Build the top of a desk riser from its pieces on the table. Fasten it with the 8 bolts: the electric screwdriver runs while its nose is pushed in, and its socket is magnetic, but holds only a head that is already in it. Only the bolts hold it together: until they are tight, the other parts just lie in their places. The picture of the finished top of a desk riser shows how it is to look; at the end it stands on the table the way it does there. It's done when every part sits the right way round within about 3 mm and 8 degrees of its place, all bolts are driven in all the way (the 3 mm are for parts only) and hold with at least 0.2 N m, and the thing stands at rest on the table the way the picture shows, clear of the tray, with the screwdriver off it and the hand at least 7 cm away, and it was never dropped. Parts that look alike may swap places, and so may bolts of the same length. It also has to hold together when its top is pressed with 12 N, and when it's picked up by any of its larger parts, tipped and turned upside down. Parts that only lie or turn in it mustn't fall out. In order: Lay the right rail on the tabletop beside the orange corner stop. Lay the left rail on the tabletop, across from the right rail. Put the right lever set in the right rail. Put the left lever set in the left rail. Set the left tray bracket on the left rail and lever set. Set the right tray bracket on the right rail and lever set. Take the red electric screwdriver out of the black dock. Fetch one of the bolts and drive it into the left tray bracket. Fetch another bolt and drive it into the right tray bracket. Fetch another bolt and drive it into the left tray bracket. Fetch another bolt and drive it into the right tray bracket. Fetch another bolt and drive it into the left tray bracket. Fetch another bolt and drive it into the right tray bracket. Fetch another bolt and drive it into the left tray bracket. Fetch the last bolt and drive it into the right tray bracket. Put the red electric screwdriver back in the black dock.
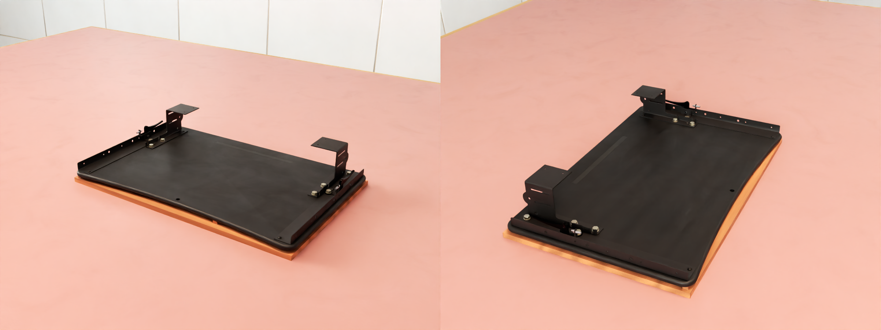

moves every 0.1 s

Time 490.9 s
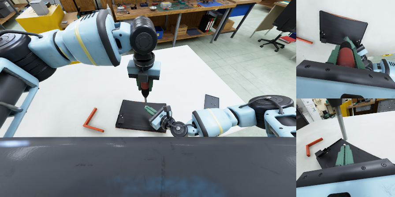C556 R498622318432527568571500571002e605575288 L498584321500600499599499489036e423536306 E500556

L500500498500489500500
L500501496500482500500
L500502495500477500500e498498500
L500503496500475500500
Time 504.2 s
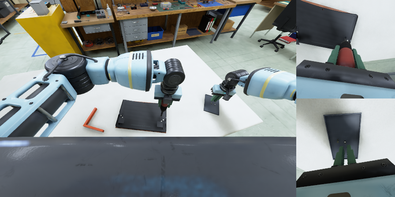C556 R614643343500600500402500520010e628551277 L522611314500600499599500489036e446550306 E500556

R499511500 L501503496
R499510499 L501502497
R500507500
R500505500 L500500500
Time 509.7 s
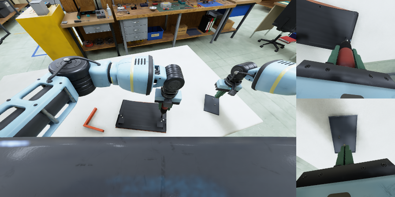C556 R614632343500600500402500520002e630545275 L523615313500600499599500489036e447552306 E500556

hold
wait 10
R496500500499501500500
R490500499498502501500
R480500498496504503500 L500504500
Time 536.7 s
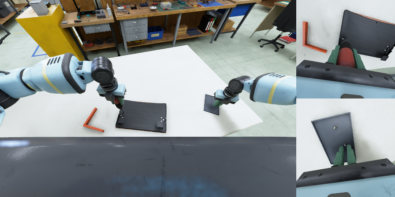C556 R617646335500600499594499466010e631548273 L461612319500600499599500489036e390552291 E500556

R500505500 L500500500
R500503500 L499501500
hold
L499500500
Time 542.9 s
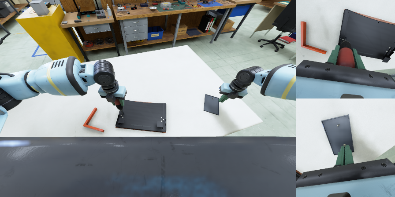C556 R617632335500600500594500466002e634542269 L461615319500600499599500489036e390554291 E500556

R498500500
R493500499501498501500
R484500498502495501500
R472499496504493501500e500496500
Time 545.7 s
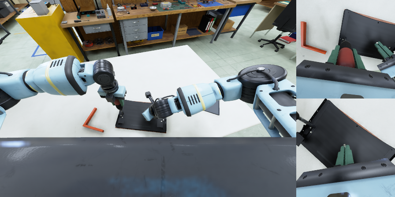C556 R497637318465587535571501571002e586556303 L461614319500600499599500489036e390552291 E500556

R498517502
R499513501
R499509501
R500506501
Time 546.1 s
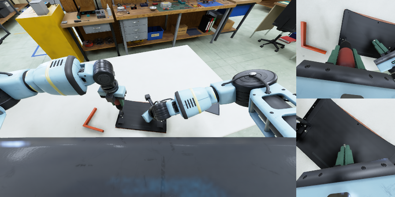C556 R497643319465586536571500571002e585560302 L461614319500600499599500489036e390552291 E500556

R500506500
R500506500
R500507499
hold
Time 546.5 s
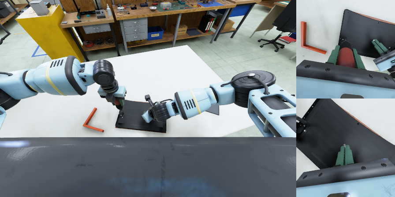C556 R496644319464586537571499571002e585561302 L461615319500600499599500489036e390553291 E500556

R500508499
hold
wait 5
L499501501
L499499501
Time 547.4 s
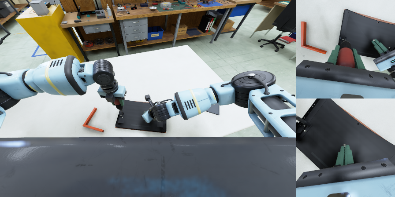C556 R496644319464586537571499571002e585561302 L461614319500600499599500489036e390552291 E500556

L499497501
L500496501
L500493501
L500486501
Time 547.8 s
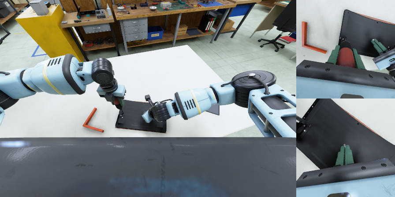C556 R496644319464586536571499571002e585561302 L461613319500600499599500489036e390552291 E500556

L500481500
R500507500 L501477500
R500506500 L501471501
R500503500499500500500 L501464501e500480501
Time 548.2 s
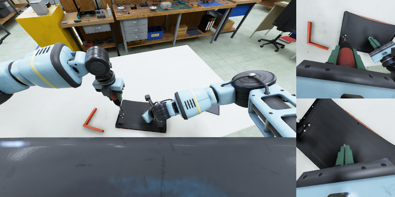C556 R497644319464586536571500571002e585561302 L461601319500600499599500489036e389547291 E500556

R500498500501500501500 L500460500
R500492500505500505500 L504459501
R501485499509500510500 L510463501
R501480499513500514500 L522471501
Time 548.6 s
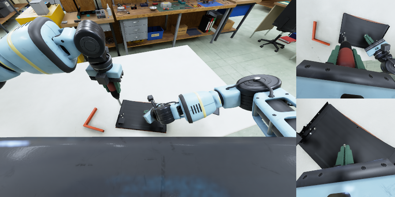C556 R497640319456578544571500571002e590564300 L465584320500600499599500489036e392539293 E500556

R501478499517500517500 L534482501e528488517
R501476499518500518500 L541490502
R501475499518500519500 L544493503
R502475499518500518500 L545495503
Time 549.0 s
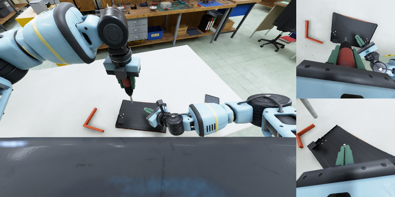C556 R497630319440554559571500571002e603575289 L480580320500600499599500489036e406535301 E500556

R503477498517500517500 L544496502
R503482498513500513500 L537498501e533495509
R502488498509500509500 L528502501
R500494499505500505500 L516507501
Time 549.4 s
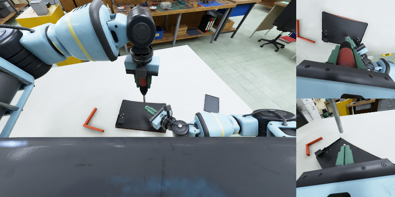C556 R498622318432528568571500571002e609583279 L497580321500600499599500489036e422534305 E500556

L506510500
L501509500
L500506500
hold
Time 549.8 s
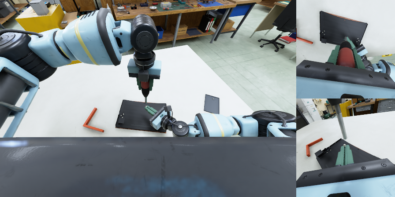C556 R498622318432527568571500571002e610584278 L498584321500600499599500489036e423536306 E500556

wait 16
L500500499500499500500
L500501498500494500500
L500502497500488500500
L500502496500481500500
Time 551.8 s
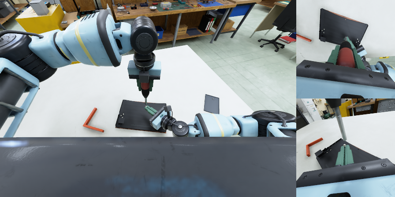C556 R498622318432527568571500571002e609584278 L498584320500600499600500499036e423537306 E500556

L500503496500476500500
R500499499 L500503497500474500500e498499500
L500503498500476500500
L500501498500481500500
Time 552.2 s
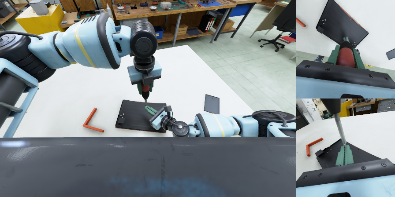C556 R498622317432527568571500571002e610584278 L498586318500600499594500535036e422537306 E500556

L500500499500490499500
L501501500500503499500
L501501500500515500500
L500500500500522501500
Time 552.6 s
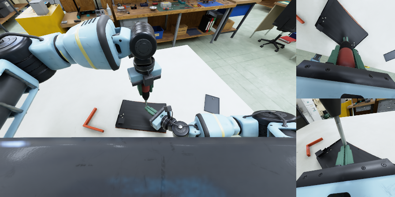C556 R498622317432527568571500571002e610584278 L498587318501600499593499537036e422537306 E500556

L500500500500526500500
L500500499500527500500e500499499
L500500499500527500500
L501500499500527500500
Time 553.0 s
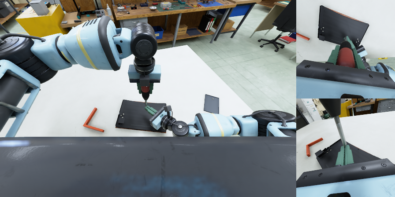C556 R498622318432527568571500571002e609584279 L498587319501600499600499494036e423538306 E500556

L501501499500527500500
L501499500500528500500
L501500501500527500500
L500500501500527500500e501498501
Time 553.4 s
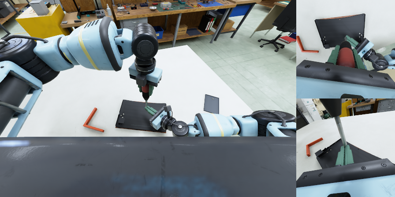C556 R498622318432527568571500571002e609584279 L499587319500600499588499453036e423539306 E500556

L499500501500520500500
L498500501500499500500
L498499500500481500500
L499501499500473500500
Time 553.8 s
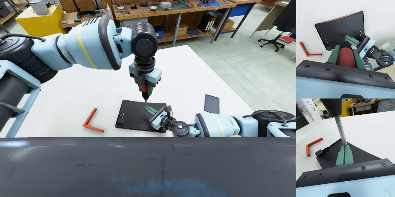C556 R498622318432527568571500571001e609584278 L498587319500600498587499451036e423538306 E500556

L500501498500472501500
L501500498500473501500
L502500498500473500500e501497500
L501500500500473500500
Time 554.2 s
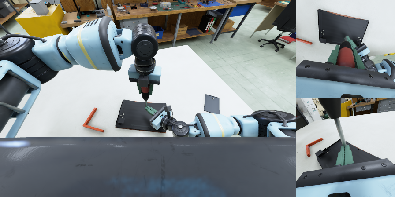C556 R498622318432527568571500571001e610584278 L499587318500600499600500491036e423538306 E500556

L501499501500473499500
L500500501500473499500
R500500500 L500499501500473499500
L500499501501473500500
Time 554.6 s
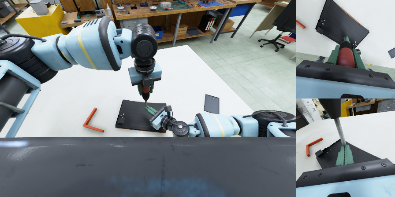C556 R498622318432527568571500571001e610584278 L499587318501600498595500532036e423538306 E500556

L500499500501476500500e499497499
L500499500501486500500
hold
hold
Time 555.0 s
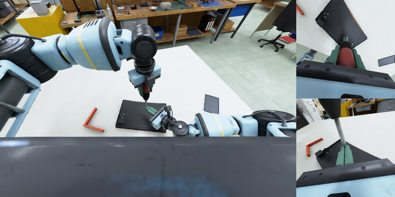C556 R498622318432527568571500571001e609584279 L499588319501600499585500553036e423538306 E500556

hold
L500499500
hold
hold
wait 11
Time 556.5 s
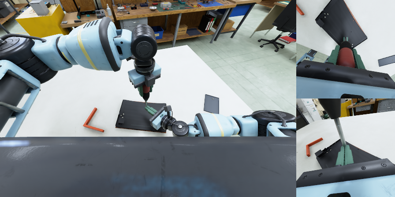C556 R498622318432527568571500571001e609584279 L499588318501600499585500552036e423538306 E500556

hold
hold
hold
hold
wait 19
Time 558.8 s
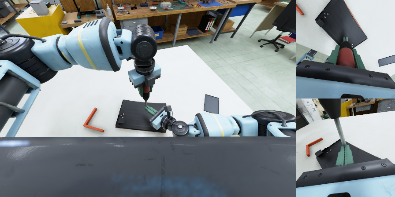C556 R498622318432527568571500571001e609584279 L499588318501600499585500552036e423538306 E500556

hold
hold
hold
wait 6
R500500500500500500514
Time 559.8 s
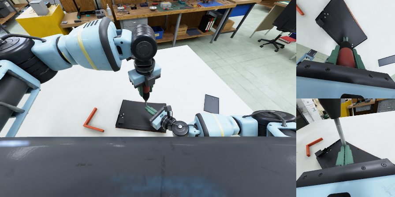C556 R498622318432527568571500571001e609584279 L499588318501600499585500552036e423538306 E500556

R500500500500500500507 L500498500
R500500500500500500503 L500497500
hold
R500500499
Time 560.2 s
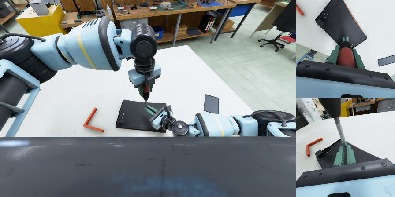C556 R498622318432527568571500571009e609584279 L498588319501600499585500552036e422538306 E500556

R501499498 L500498499
R503499496 L501496499
R505498495500499500500 L502494498500501500500
R505498495500496499500 L502494498
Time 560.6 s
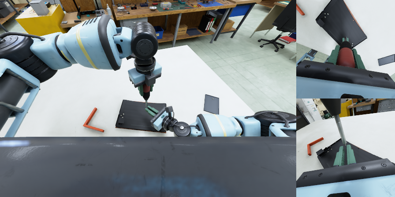C556 R500622316431527567570500572009e611584278 L499586318500600499586500552036e423537306 E500556

R502499498500491498500 L501496499500501500500
R498501502500486497500
R494504507499481495500
R491505510499477494500
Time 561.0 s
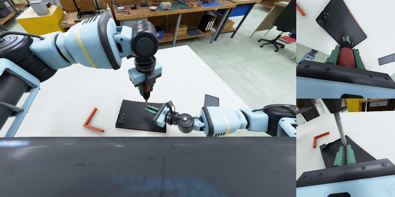C556 R499622317421531553554497584009e614577280 L499586318500600499586500551036e423537306 E500556

R490506512499475494500
R490506512499474494500
R490505513499474494500
R490505513499474494500 L503500498500502500500
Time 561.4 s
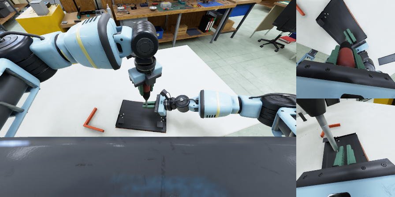C556 R494625323410539519518495598009e609571287 L499586318500600499586500551036e423537306 E500556

R491506512499473493500 L510501492500507500500
R493506512499473493500 L518503485500513500500
R493506512499474494500 L526507478500519500500
R494506511499475494500 L531512473500522500500
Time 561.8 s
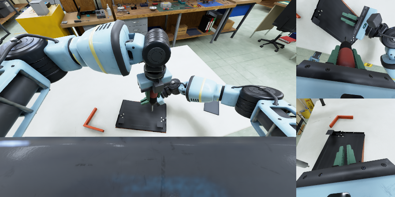C556 R490628329415549478473497596009e594571295 L508589310500600499595500530036e430538307 E500556

R495505510499478495500 L534514469500524499500e533506502
R496503509500482496500 L534517469500524499500
R497503505500488497500 L529520474500521500500
R499501503500493498500 L522523481500516500500
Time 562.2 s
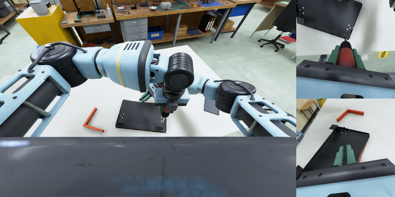C556 R489629332425552460452499588009e576570301 L521596299500600499600500500036e444542307 E500556

R500501501 L515525490500511500500
R500500500500500499500 L509524495499506500500
R500500500 L504521498
L501517500
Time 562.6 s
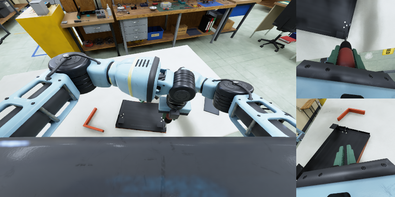C556 R489629333427553458450500587009e574570301 L525608296500600498599500489036e449549306 E500556

L499511500
L499505499
hold
L500499500
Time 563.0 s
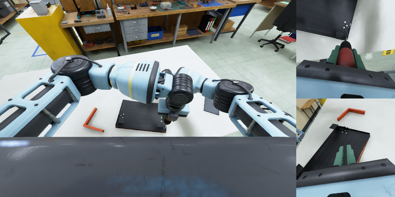C556 R489629333427553458450500587009e574570301 L525610296500600498599500489036e449551306 E500556

Le500496501
hold
hold
R500500500
hold
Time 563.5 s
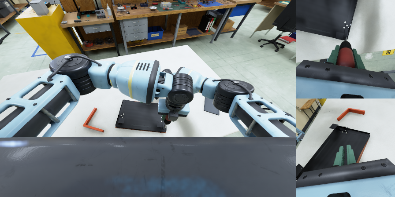C556 R489629333427553458450500587009e575570301 L525610296500600498599500489036e449550306 E500556

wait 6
L499499499
L497500497
L496501496
L496502496
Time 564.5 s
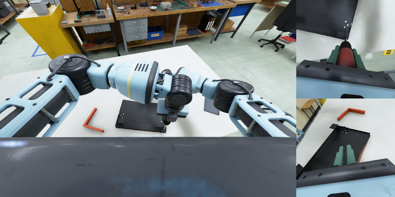C556 R489629332427553458450500587009e575570301 L524610295500600498599500489036e448550306 E500556

L497502497
hold
L499500500
L500500500
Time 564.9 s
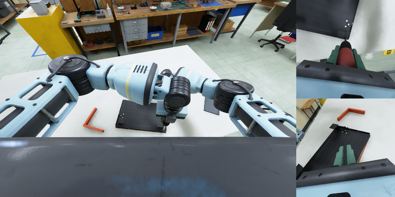C556 R489629332427553458450500587009e575570301 L523611294500600498599500489036e447550306 E500556

L500501500
hold
L500500499
L501499499501500500500
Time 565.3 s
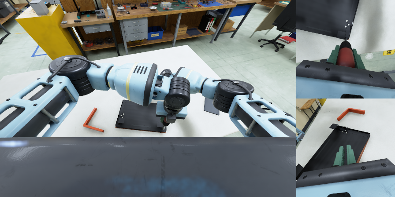C556 R489629332427553458450500587009e575570301 L523612294500600498599500489036e447551306 E500556

L500499500
hold
L499500500
L500501499
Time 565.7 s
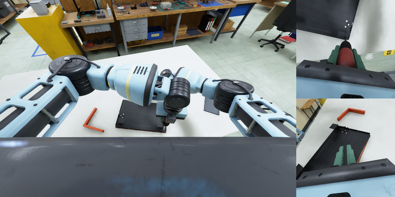C556 R489629332427553458450500587009e575570301 L523612294500600499599500489036e447551306 E500556

L500501499
L500501500
L500501500
L500501500
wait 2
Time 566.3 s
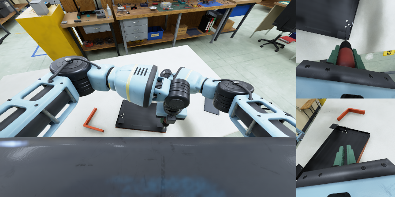C556 R489629333427553458450500587009e575570301 L523613294500600499599500489036e448551306 E500556

hold
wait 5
R499502500 L501502500
R499504499 L501503501
R498508499 L500503501
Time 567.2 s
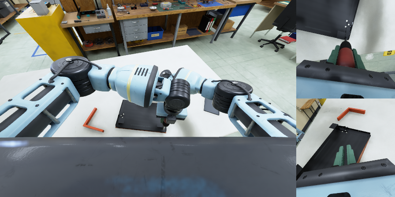C556 R489630332427553458450500587009e574571301 L524613294500600499599500489036e448552306 E500556

R498513499 L500503500
R497517498 L500504500
R496519498
R496518498 L500503500
